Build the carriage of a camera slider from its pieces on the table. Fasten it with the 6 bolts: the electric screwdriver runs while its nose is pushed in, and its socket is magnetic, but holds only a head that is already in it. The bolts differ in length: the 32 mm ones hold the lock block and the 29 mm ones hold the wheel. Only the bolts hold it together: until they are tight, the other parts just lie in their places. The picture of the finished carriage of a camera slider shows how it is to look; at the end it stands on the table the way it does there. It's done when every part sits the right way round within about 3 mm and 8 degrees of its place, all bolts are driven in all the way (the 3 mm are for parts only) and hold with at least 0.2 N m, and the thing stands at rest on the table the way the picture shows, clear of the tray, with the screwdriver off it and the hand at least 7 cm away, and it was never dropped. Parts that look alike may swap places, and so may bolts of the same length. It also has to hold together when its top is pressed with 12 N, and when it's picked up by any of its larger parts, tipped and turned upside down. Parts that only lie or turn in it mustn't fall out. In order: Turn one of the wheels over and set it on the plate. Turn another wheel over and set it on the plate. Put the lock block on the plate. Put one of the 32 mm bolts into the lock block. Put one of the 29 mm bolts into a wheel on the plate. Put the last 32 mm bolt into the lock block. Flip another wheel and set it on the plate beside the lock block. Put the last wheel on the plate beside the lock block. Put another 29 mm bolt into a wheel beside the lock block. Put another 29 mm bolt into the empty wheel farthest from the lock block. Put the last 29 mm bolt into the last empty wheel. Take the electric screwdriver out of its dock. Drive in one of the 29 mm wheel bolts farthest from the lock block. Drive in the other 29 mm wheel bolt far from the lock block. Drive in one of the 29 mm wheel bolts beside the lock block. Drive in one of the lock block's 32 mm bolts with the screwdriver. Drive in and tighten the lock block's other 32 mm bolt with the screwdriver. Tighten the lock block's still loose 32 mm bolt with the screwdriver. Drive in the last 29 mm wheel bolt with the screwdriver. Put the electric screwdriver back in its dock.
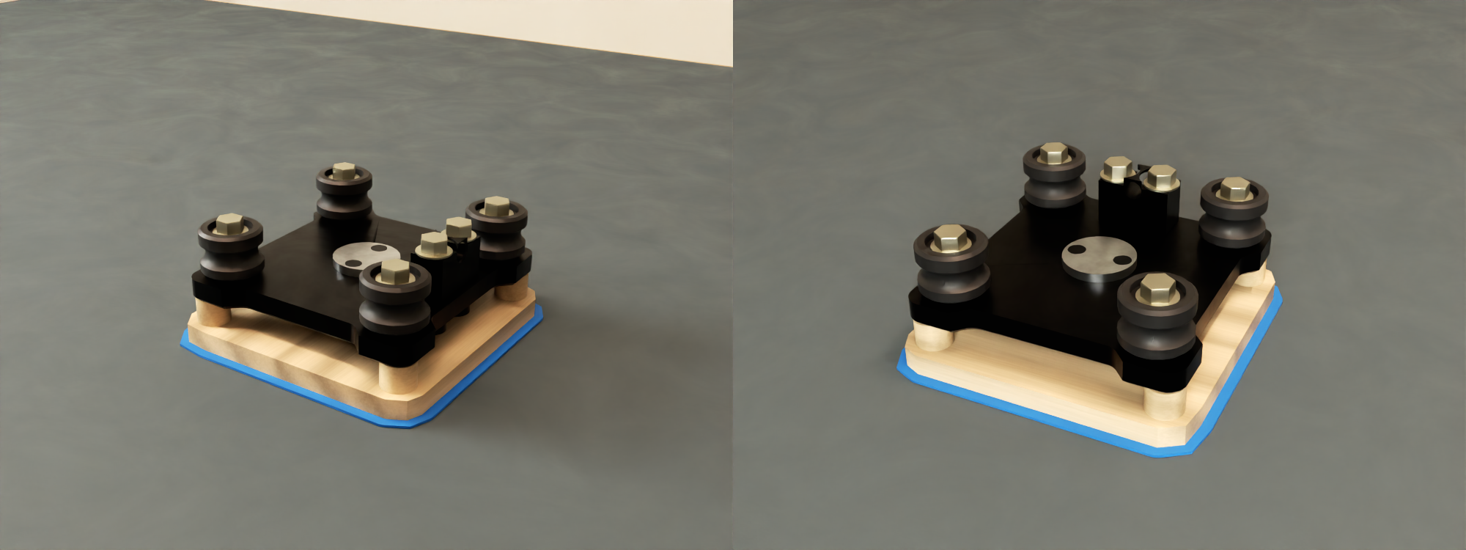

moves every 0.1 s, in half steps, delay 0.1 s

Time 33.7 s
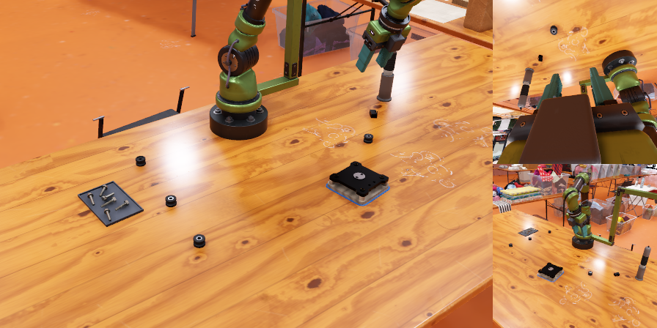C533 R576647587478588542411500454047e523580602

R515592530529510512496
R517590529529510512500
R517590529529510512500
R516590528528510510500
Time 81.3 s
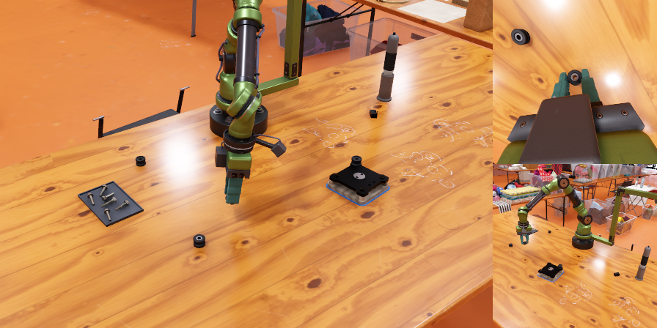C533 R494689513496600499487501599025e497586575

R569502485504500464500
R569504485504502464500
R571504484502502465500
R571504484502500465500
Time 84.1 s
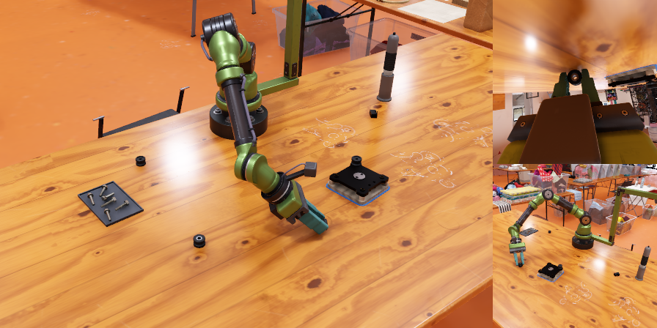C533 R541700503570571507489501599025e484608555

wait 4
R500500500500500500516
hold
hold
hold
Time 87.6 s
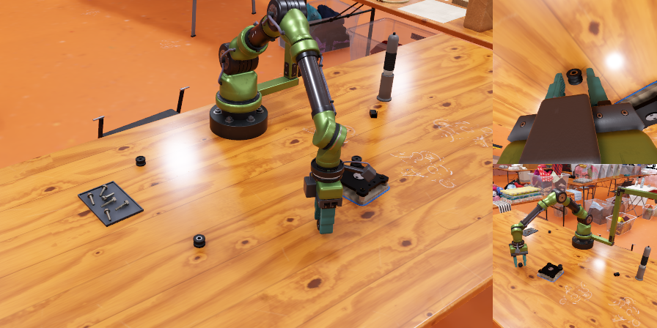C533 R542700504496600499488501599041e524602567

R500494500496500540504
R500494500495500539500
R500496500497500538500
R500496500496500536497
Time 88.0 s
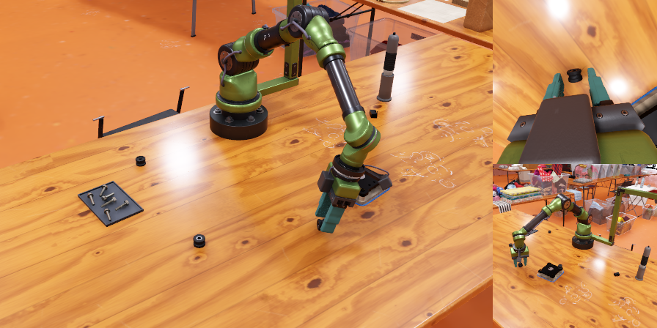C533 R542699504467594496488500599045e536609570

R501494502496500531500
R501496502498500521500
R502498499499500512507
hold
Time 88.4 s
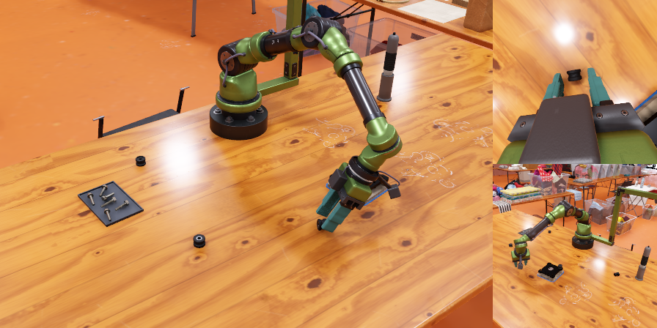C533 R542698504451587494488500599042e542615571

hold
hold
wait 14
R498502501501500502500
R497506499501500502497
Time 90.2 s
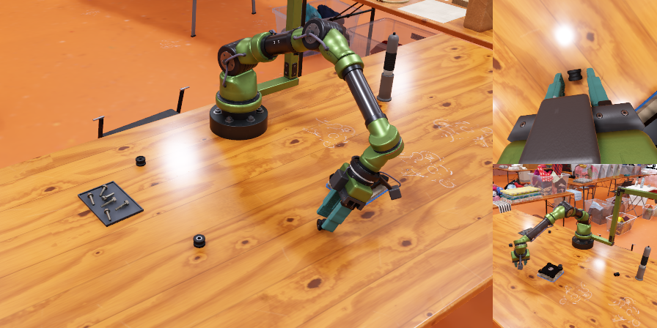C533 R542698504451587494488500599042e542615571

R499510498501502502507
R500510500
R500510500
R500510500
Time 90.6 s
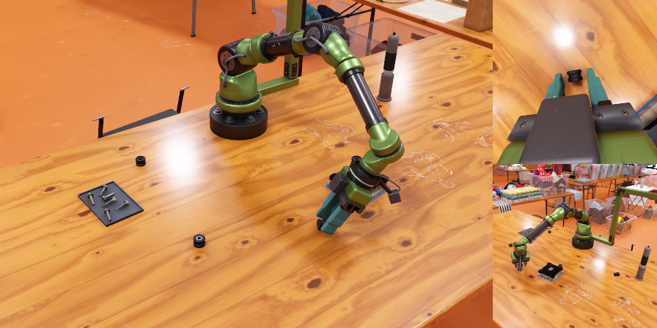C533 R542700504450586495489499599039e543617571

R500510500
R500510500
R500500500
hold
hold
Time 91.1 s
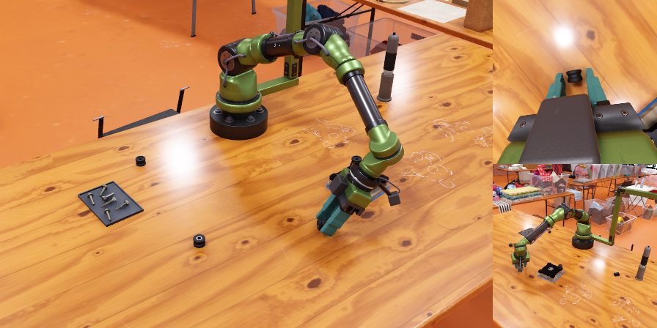C533 R542701503450586495489500599039e543618570

hold
hold
hold
R500500500500500500461
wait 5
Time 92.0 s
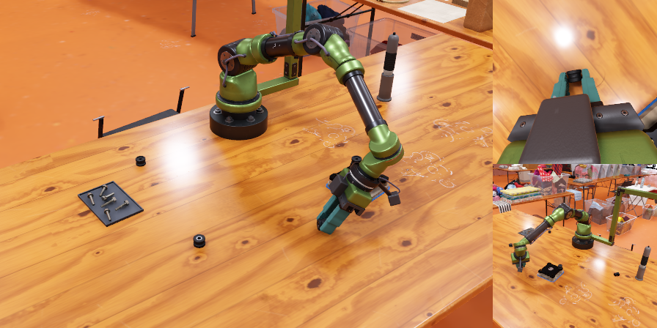C533 R542701503450586495489500599025e543618570

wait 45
R500498500
R500496500
R501490502499500498500
R500480504500500496500
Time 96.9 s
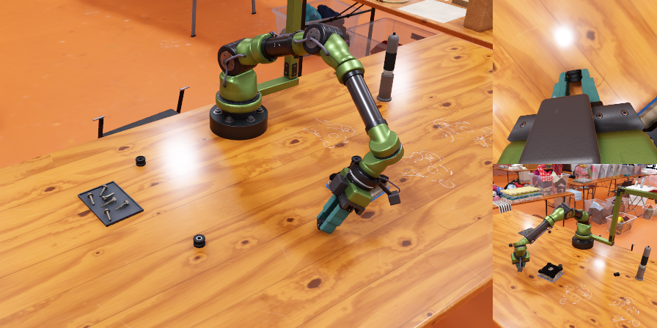C533 R542700504450587495489500599025e542617571

R504474512503498487500
R507476519503498480500
R508478525504498473500
R509482531504498469500
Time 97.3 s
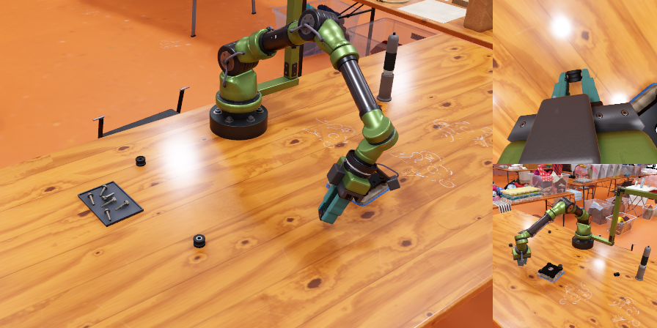C533 R543695507463593496488499599025e537607574

R510486533505498466500
R513488534504498464500
R512488532504498464500
R512490532507498465500
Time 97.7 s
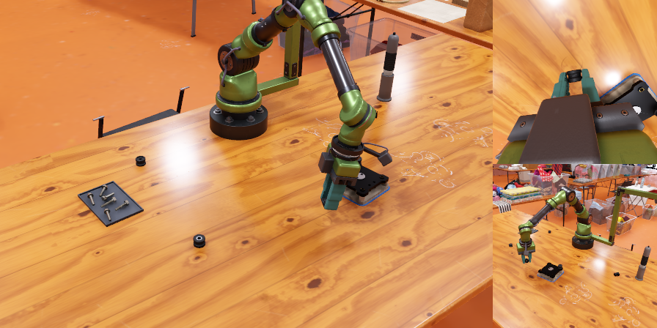C533 R546692515489599498486500599025e527595577

R512490532507496465500
R511490530505496466500
R510490533505498466500
R511490535507498465500
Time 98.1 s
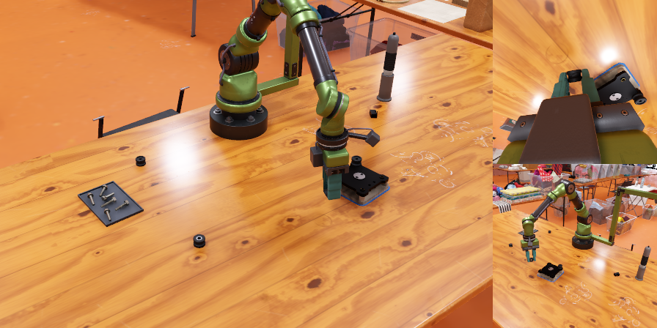C533 R548690522515599502484500599025e516588579

R510490533507496465500
R512492532507496465500
R512492532507498465500
R510492533508498467500
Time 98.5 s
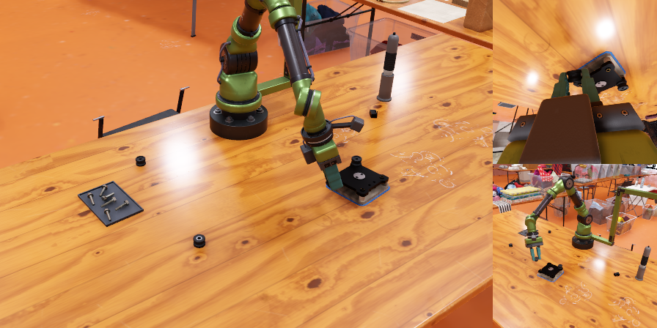C533 R551688529541591508481500598025e506585580

R510492533508496467500
R510492533507496465500
R509494531507496465500
R508494534510496466500
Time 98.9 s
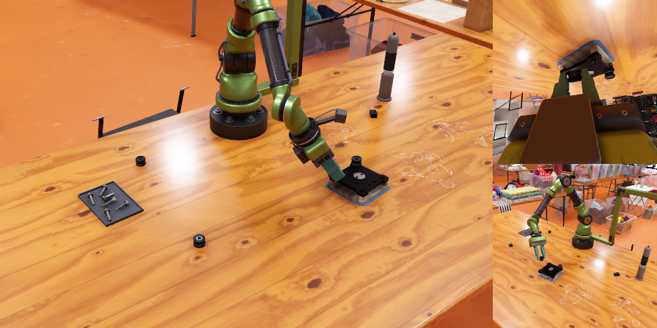C533 R553686537565575514478500598025e498585578

R508496534510498466500
R507498532508498467500
R507502528505498470500
R506508524505498475500e465526471
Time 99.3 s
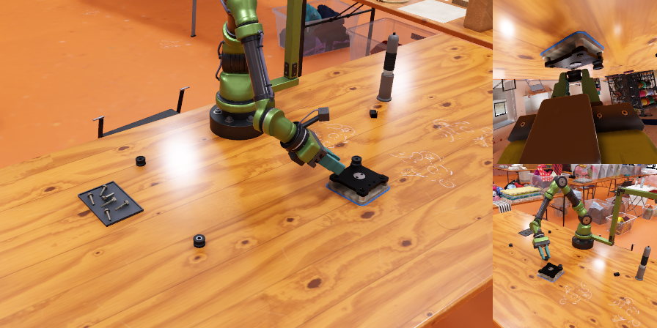C533 R555686543579559518477500597025e491588573

R504512516504498482500
R502516508503498492500
R500514504501498497500
R500508500
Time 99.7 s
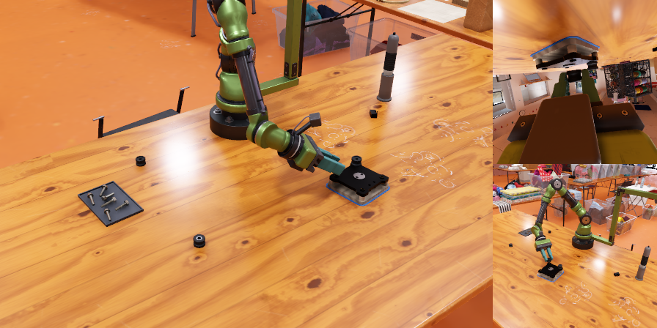C533 R555689546583551521476500597025e487592568

R499504498
hold
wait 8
R501502502
R503504501
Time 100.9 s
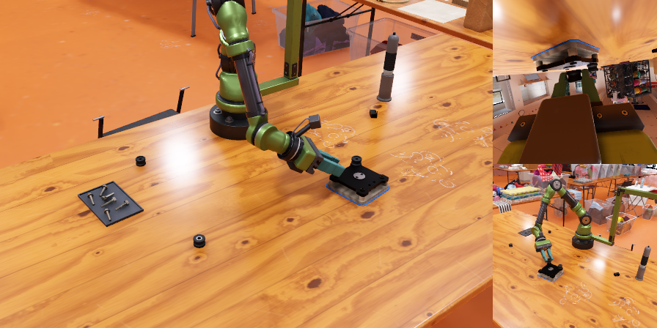C533 R555689546583551521476500597025e487593568

R503506501
R503506501
R503506501
R500506500
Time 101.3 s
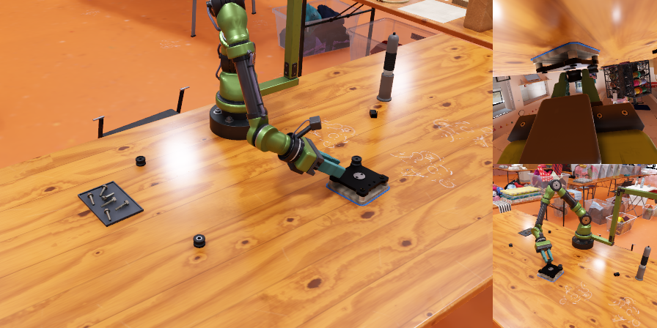C533 R556691546583551521476500597025e487594567

R500508500
R500508500
R500508500
R500508500
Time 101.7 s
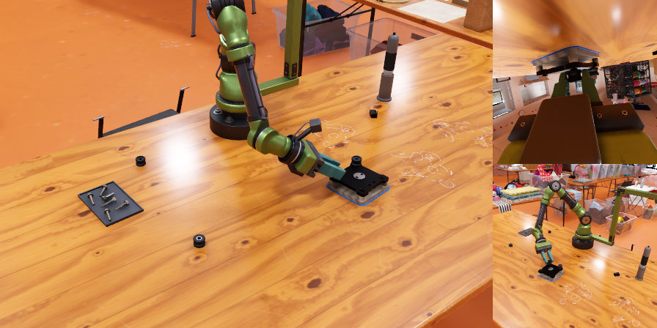C533 R556692546583551521476500597025e487595566

R500500500
hold
hold
hold
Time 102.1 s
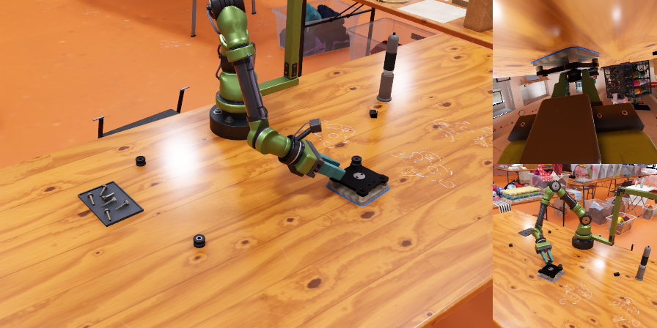C533 R556692546583551521476500597025e487595566

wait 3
R499502503
hold
R499502503
R499504503
hold
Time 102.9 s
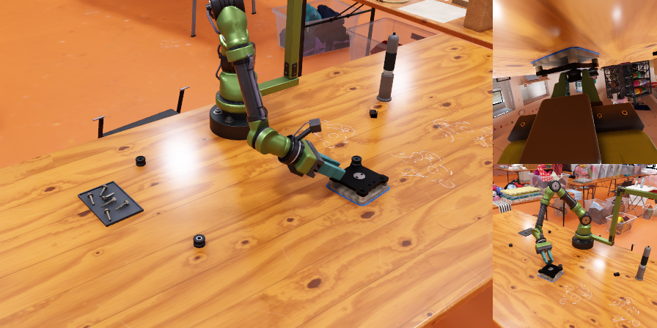C533 R556692546584551521476500597025e487595566

R498504501
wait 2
R499504498
R500502500
R503502501
hold
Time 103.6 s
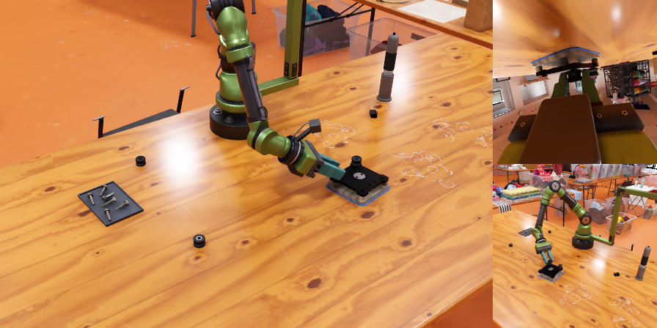C533 R556692546583551521476500597025e487595566

R502502504
hold
R500502504
R499502503
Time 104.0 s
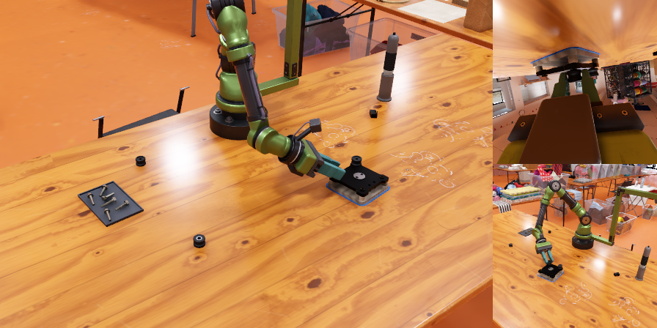C533 R556692546583551520476501597025e487594566

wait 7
R500504500
R501504497
hold
R502504499
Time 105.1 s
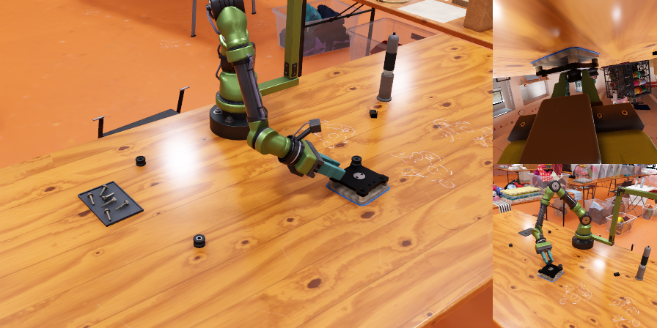C533 R556692546583551521476500597025e487595566

R503504501
R502504504
hold
R498504505
hold
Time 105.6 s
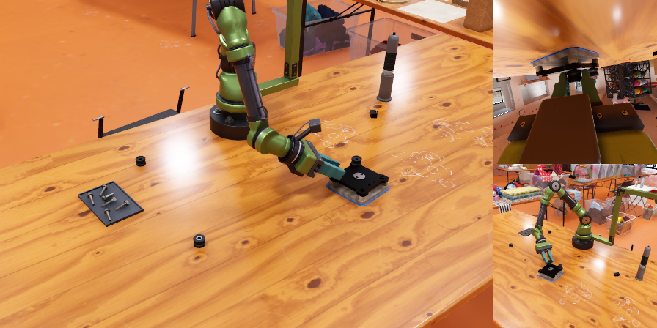C533 R556692546584551520476500597025e487595566

R497504504
R496504502
R497502499
R499504498
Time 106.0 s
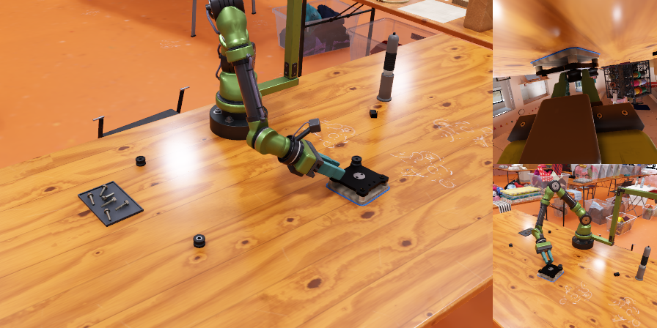C533 R556692546584551521476500597025e487595566

R501504497
hold
R500504500
hold
hold
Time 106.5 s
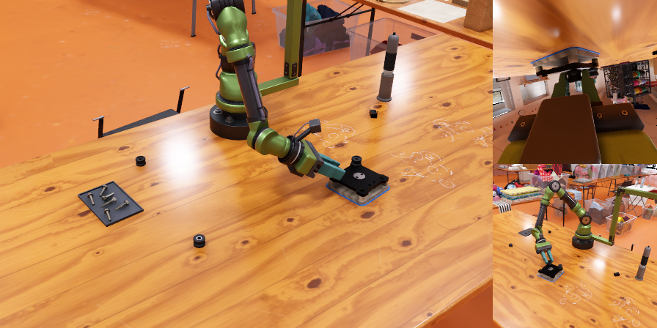C533 R556692546584551521476500597025e487595566

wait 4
R501504502
hold
R502504504
hold
R504504503
hold
R505504502
R506504504
hold
R505504504
R500502500
hold
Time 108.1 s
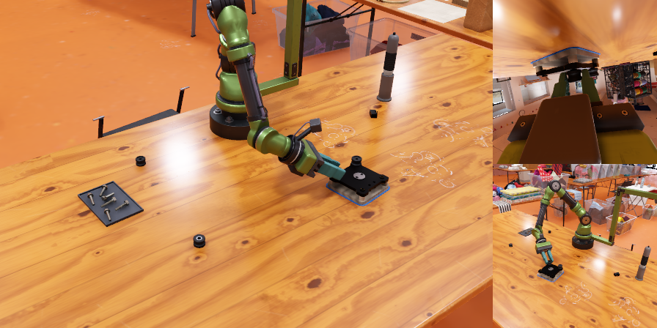C533 R556692546583551521476500597025e487594566

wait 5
R502504499500500500515
R502504499500500500509
hold
hold
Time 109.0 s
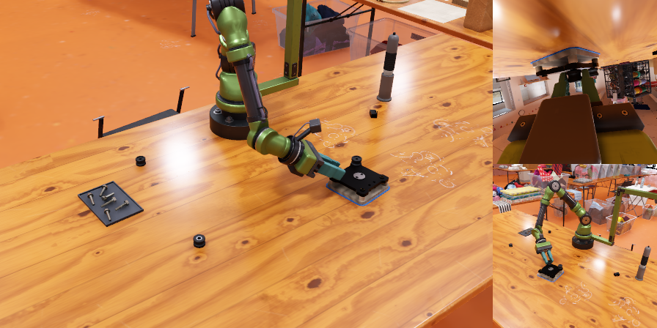C533 R556692546583551521476500597038e487595565

R500498500
R500494500
R500486500
R500474500
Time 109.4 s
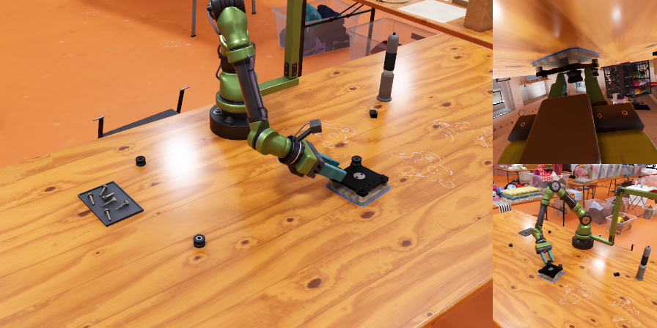C533 R556692546583551521476500597034e487594566

R500474500
R500482500
R500492500
hold
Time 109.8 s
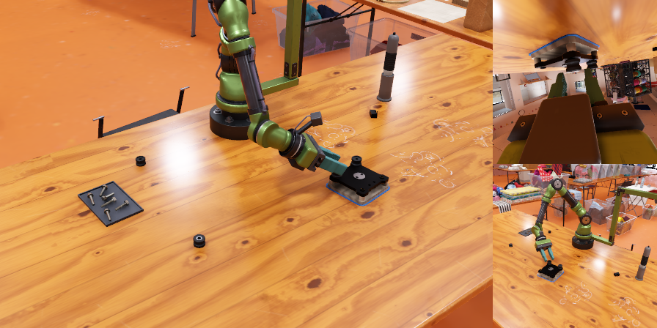C533 R556687546583551521476500597034e488591569

hold
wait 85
R500498500
R500494500500500500504
R503486505501498502500
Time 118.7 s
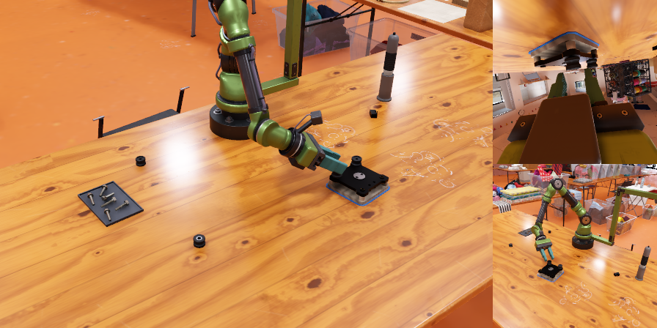C533 R556686546583551521476500597034e488591570

R508478512500496504506
R519472524497492508500
R529470539496486513506
R538474552494480519500
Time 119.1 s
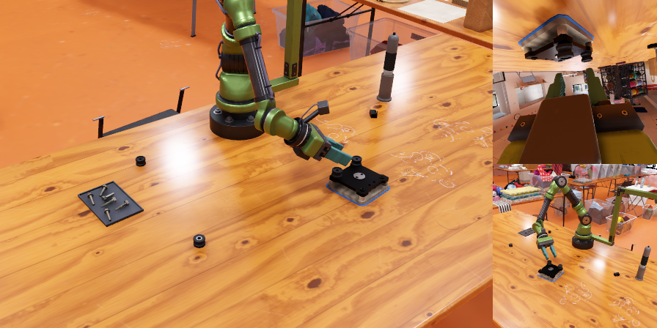C533 R560681551578557525470500595046e492585577

R543478561491478522507
R544484568491478522500
R544488569490478521507
R543490570489476522500
